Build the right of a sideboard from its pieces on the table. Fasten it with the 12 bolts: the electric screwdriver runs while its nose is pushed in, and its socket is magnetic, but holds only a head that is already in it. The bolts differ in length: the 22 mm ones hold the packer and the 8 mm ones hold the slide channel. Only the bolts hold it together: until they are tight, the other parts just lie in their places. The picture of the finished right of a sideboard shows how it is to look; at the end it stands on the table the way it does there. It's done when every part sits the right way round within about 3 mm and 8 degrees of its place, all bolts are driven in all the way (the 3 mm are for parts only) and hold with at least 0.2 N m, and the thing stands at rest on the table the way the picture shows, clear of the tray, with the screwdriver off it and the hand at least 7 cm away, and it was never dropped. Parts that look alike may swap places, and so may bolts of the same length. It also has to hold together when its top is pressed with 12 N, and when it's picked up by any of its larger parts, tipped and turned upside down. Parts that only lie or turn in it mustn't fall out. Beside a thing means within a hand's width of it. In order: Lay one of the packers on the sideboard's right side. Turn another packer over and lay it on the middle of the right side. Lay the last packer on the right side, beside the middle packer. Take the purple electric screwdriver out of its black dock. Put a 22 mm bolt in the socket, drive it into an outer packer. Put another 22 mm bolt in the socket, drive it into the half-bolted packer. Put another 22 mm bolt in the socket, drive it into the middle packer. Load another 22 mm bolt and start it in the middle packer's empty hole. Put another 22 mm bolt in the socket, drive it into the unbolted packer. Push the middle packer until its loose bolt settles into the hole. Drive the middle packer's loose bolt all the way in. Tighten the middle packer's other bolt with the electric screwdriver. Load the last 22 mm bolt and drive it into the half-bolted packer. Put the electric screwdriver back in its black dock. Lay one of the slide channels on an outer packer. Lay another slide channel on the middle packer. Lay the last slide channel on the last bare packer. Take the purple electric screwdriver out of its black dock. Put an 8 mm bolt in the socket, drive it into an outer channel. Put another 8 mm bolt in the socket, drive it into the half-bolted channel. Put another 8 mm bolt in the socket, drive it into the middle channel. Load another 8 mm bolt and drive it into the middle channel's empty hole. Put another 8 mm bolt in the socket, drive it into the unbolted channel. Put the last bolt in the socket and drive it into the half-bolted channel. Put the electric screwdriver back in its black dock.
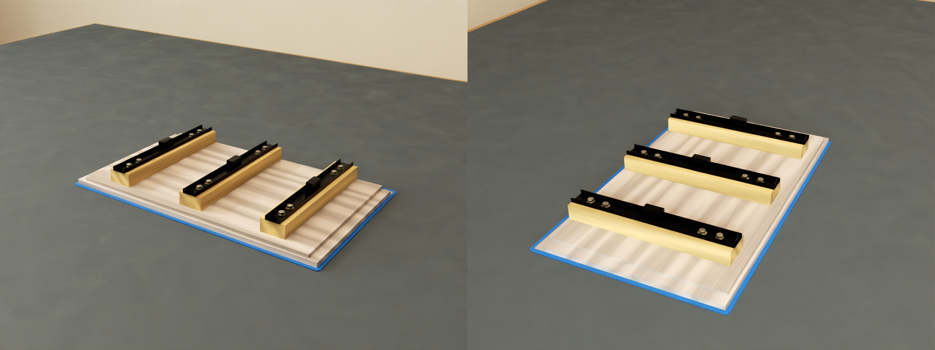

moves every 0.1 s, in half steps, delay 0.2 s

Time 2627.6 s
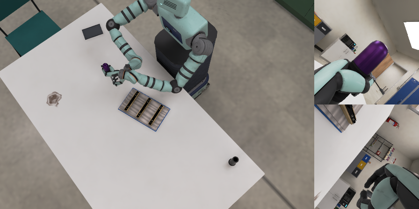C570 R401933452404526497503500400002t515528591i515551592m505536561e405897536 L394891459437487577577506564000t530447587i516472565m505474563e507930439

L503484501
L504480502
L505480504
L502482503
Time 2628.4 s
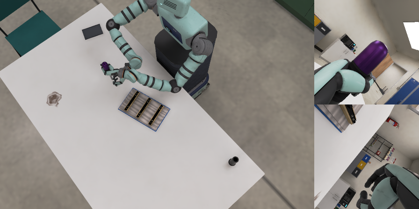C570 R401933452404526497503500400003t515528591i515551591m505536562e405897536 L394887459437487577577506564000t530447587i516472565m505474563e505929439

hold
hold
hold
hold
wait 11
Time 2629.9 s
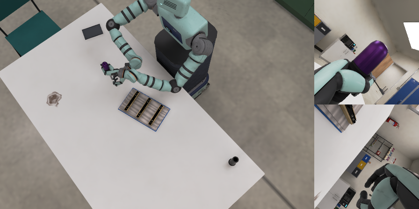C570 R401933452404526497503500400003t515528591i515551591m505536562e405897536 L394887459437487577577506564000t530447587i516472565m505474563e505929439

hold
hold
hold
hold
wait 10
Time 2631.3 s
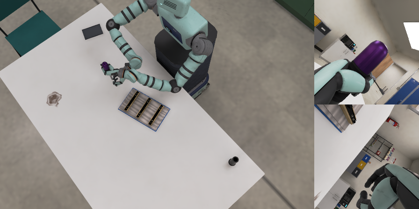C570 R401933452404526497503500400003t515528591i515551591m505536562e405897536 L394887459437487577577506564000t530447587i516472565m505474563e505929439

hold
hold
hold
hold
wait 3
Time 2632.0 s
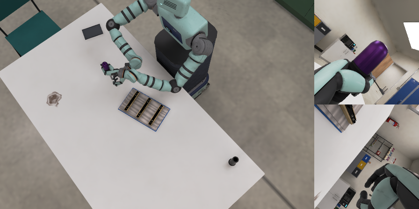C570 R401933452404526497503500400003t515528591i515551591m505536562e405897536 L394887459437487577577506564000t530447587i516472565m505474563e505929439

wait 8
Li500491477
hold
hold
hold
Li501491477
hold
hold
hold
hold
hold
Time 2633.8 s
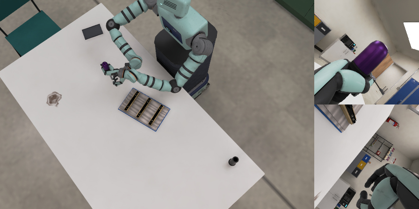C570 R401933452404526497503500400003t515528591i515551591m505536562e405897536 L394887459437487577577506564000t530447587i516472565m505474563e505929439

Li502491477
hold
hold
hold
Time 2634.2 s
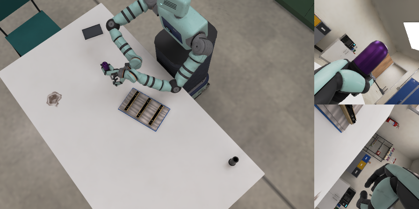C570 R401933452404526497503500400003t515528591i515551591m505536562e405897536 L394887459437487577577506564000t530447587i516472565m505474563e505929439

hold
R505496502 L501492502
R515494503 L503482501
R528492505 L510472494
R540492514498500497500e504510495 L534460474
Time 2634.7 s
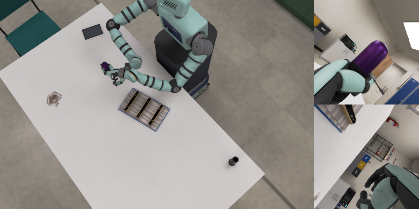C570 R402933452404526497503500400003t515528591i515551591m505536562e406898535 L394886459437487577577506564000t530447587i516472565m505474563e505928439

R542492529497502490500 L558452451497498499500
R525494557495508482500 L567450439i501491477
R507494581492512474500 L567452437498498501500
R495494588492514470500e478514570 L567456439497498499500
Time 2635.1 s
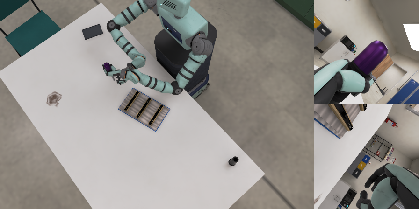C570 R410932457405532497502498400003t515528591i515551591m505536562e405902539 L402878450436487576576506565000t530447587i516472565m505474563e512926431

R484494581492514470500 L568462441497498499500
R468496562490514471500 L566480442
R453498543491514473500 L563498446
R436498525493514472500 L562514447497498499500
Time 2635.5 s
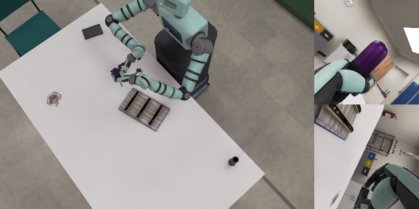C570 R409932473413550502494494400003t515528591i515551591m505536562e401904551 L415871438435488575575507566000t530447587i516472564m505474563e522922422

R423496514493514472500 L557530447
R414494507492512474500e486460540 L554540449
R413494501493510476500 L550548451498498501500
R428494499494508481500 L549560452
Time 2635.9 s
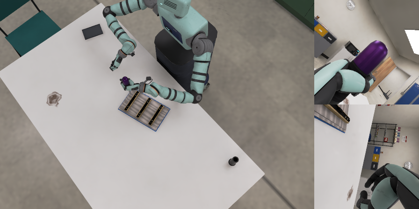C570 R393933479429570508480490403003t515528591i515551591m505536562e396896566 L430876424434488574574507567000t530447587i516472564m505474563e542921417

R450492501494506485500 L548568455
R476494502 L547572457499500498500
L549576456499498498500
L550580454
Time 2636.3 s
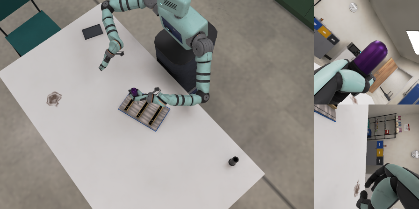C570 R380933479439579509473490404003t515528591i515551591m505536562e395893570 L439888414433488573573508568000t530447586i516472564m505474563e549928421

L550580454498498501500
R501498502 L546578460
L539574467
L525564479
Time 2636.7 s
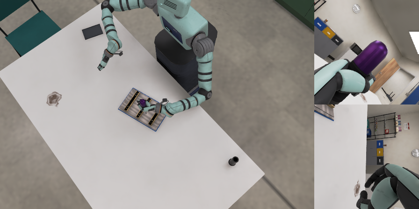C570 R379933478439579508473489404003t515528591i515551591m505536562e395893570 L451908402431488572571508569000t530446586i516472564m505474563e555940432

L513552490
L506536499
L501522502
hold
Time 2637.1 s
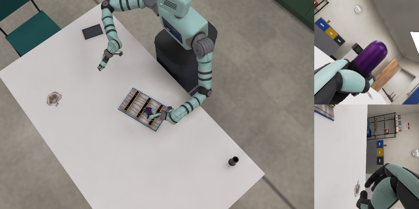C570 R379933478439579508473489404003t515528591i515551591m505536562e395893570 L456922398432488572571508569000t530446586i516472564m505474563e554943436

hold
L502496503
hold
hold
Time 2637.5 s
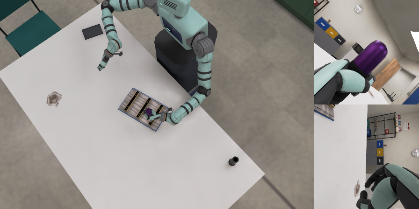C570 R379933478439579508473489404003t515528591i515551591m505536562e395893570 L456925398432488572572508569000t530446586i516472564m505474563e554944437

hold
hold
hold
hold
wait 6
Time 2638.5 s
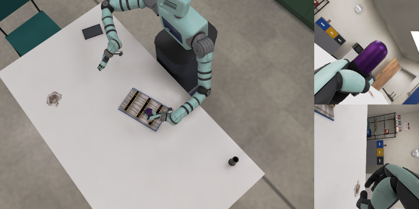C570 R379933478439579508473489404003t515528591i515551591m505536562e395893570 L456925398432488572572508569000t530446586i516472564m505474563e554944437

hold
hold
hold
hold
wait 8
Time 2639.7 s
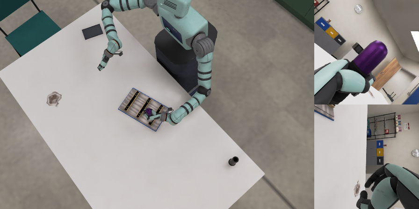C570 R379933478439579508473489404003t515528591i515551591m505536562e395893570 L456925398432488572572508569000t530446586i516472564m505474563e554944437

hold
hold
hold
hold
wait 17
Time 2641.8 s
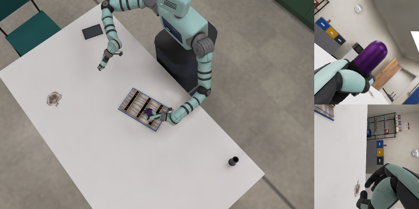C570 R379933478439579508473489404003t515528591i515551591m505536562e395893570 L456925398432488572572508569000t530446586i516472564m505474563e554944437

hold
hold
hold
hold
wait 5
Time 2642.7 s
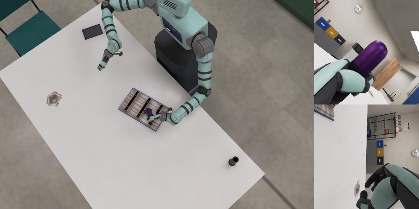C570 R379933478439579508473489404003t515528591i515551591m505536562e395893570 L456925398432488572572508569000t530446586i516472564m505474563e554944437

hold
Lt497490494
hold
hold
hold
hold
hold
hold
hold
Lt498490493
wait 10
L501496502
L498500501
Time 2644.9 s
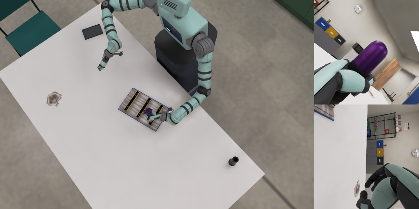C570 R379933478439579508473489404003t515528591i515551591m505536562e395893570 L456925398432488572572508569000t530446586i516472564m505474563e554944437

L498504501
L498506501
L498504501t499490493
L501502502
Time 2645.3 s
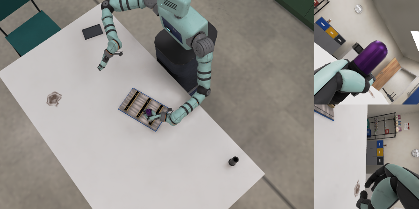C570 R379933478439579508473489404003t515528591i515551591m505536562e395893570 L455926397432488572572508569000t530446586i516472564m505474563e553944437

L501502502
L502504503
L503504505t498490494
L502502503
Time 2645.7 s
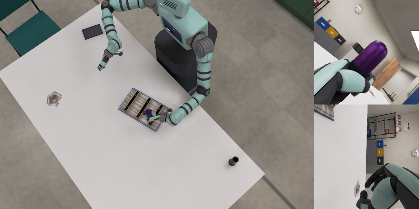C570 R379933478439579508473489404003t515528591i515551591m505536562e395893570 L455928397432488572572508569000t531446586i516472564m505474563e552944438

L500500500
hold
L502498503
hold
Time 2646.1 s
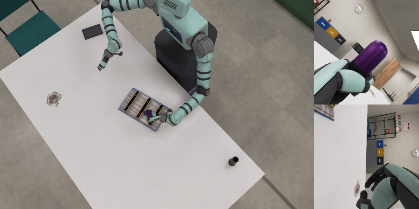C570 R379933478439579508473489404003t515528591i515551591m505536562e395893570 L455929397432488572572508569000t531447587i516472564m505474563e552945438

hold
Lt497490493
hold
hold
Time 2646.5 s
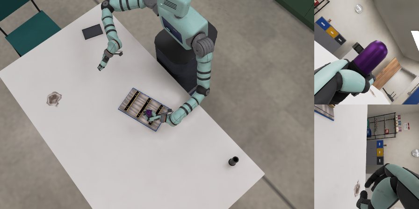C570 R379933478439579508473489404003t515528591i515551591m505536562e395893570 L455929397432488572572509569000t531446587i516472564m505474563e552945438

hold
hold
hold
hold
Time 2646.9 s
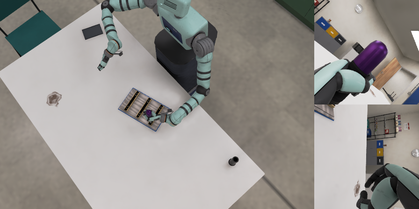C570 R379933478439579508473489404003t515528591i515551591m505536562e395893570 L455929397432488572572509569000t530446586i516472564m505474563e552945438

hold
hold
hold
hold
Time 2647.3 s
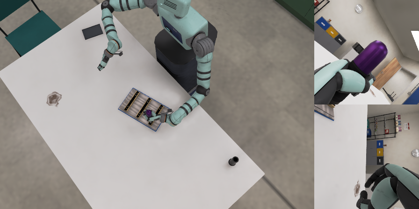C570 R379933478439579508473489404003t515528591i515551591m505536562e395893570 L455929397432488572572509569000t530446586i516472564m505474563e552945438

hold
hold
hold
Li502491477
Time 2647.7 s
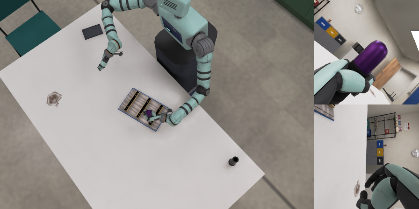C570 R379933478439579508473489404003t515528591i515551591m505536562e395893570 L455929397432488572572509569000t530446586i516472564m505474563e552945438

hold
Lt498490494
hold
hold
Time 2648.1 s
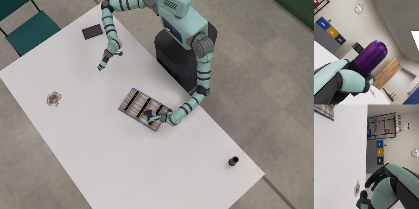C570 R379933478439579508473489404003t515528591i515551591m505536562e395893570 L455929397432488572572509569000t530446586i516472564m505474563e552945438

hold
L501494502499498498500
Li501491477
hold
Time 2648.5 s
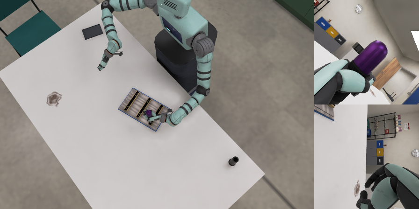C570 R379933478439579508473489404003t515528591i515551591m505536562e395893570 L455929397431489572571508570000t530447587i516472564m505474563e552945438

hold
hold
hold
hold
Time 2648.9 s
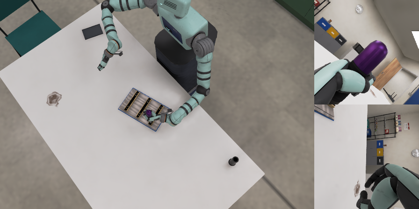C570 R379933478439579508473489404003t515528591i515551591m505536562e395893570 L455929397431488571571508570000t530447587i516472564m505474563e552945438

hold
hold
hold
hold
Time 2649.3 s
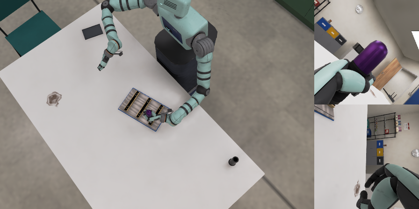C570 R379933478439579508473489404003t515528591i515551591m505536562e395893570 L455929397431488571571508570000t530447587i516472564m505474563e552945438

hold
hold
hold
hold
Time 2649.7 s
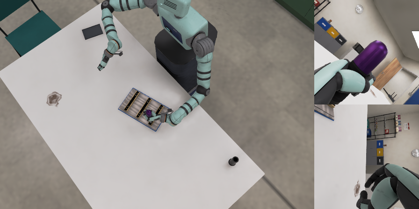C570 R379933478439579508473489404003t515528591i515551591m505536562e395893570 L455929397431489571571508570000t530447587i516472564m505474563e552945438

hold
hold
hold
Lt498490493
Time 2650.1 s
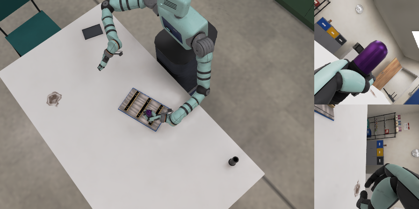C570 R379933478439579508473489404003t515528591i515551591m505536562e395893570 L455929397431489571571508570000t530447587i516472564m505474563e552945438

hold
hold
hold
hold
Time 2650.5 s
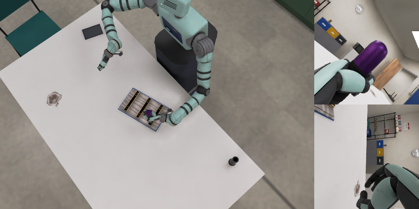C570 R379933478439579508473489404003t515528591i515551591m505536562e395893570 L455929397431489571571508570000t530446586i516472564m505474563e552945438

hold
hold
hold
hold
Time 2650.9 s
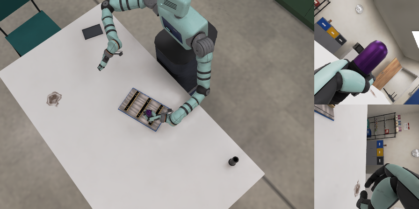C570 R379933478439579508473489404003t515528591i515551591m505536562e395893570 L455929397431489571571508570000t530446586i516472564m505474563e552945438

hold
hold
hold
hold
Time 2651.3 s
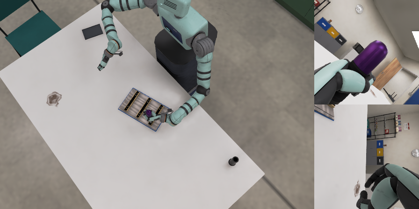C570 R379933478439579508473489404003t515528591i515551591m505536562e395893570 L455929397431489571571508570000t530446586i516472564m505474563e552945438

hold
hold
hold
hold
